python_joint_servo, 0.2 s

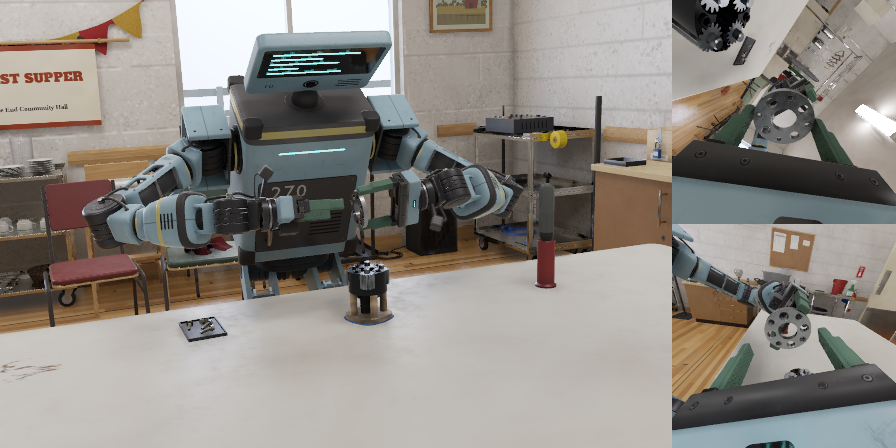R joints 87 51 -65 110 -31 37 -99, 480 -54 985, 0 100 -3, 93 1 36, 91. L joints 83 42 -56 108 -53 40 -124, 487 16 982, 0 -99 -11, 41 -10 91, 80. Torso joints 358. Base. Camera 1865 -479 1247, -94 29 -20, 31 95 -5
right.servo_j([1.524, 0.883, -1.127, 1.919, -0.539, 0.641, -1.724])
right.gripper.move(0.091)
left.servo_j([1.450, 0.728, -0.975, 1.894, -0.925, 0.700, -2.165])
left.gripper.move(0.080)
torso.move(0.358)
base.move(0.000, 0.000, 0.000)

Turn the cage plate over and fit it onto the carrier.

right.servo_j([1.609, 0.962, -1.198, 1.922, -0.597, 0.697, -1.653])
right.gripper.move(0.086)
left.servo_j([1.585, 0.743, -1.077, 1.891, -1.032, 0.734, -2.014])
left.gripper.move(0.070)
